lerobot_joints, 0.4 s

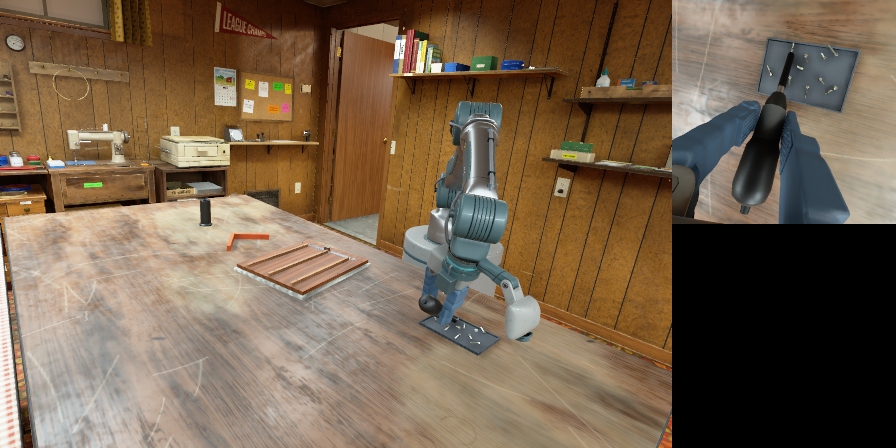R joints -34 50 68 -5 81 40, 546 319 827, -23 -27 -94, 4 96 -28, 31. Torso joints 54. Base. Camera 1193 682 1213, -64 -71 -28, -75 66 7
{"j1.pos": -33.9, "j2.pos": 50.4, "j3.pos": 68.4, "j4.pos": -5.4, "j5.pos": 80.7, "j6.pos": 40.1, "grip.pos": 34, "t1.pos": 54.2, "forward.pos": 0.0, "left.pos": 0.0, "turn_left.pos": 0.0}

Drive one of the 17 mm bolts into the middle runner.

{"j1.pos": -32.5, "j2.pos": 49.9, "j3.pos": 69.4, "j4.pos": -4.1, "j5.pos": 80.4, "j6.pos": 43.3, "grip.pos": 24, "t1.pos": 54.2, "forward.pos": 0.0, "left.pos": 0.0, "turn_left.pos": 0.0}
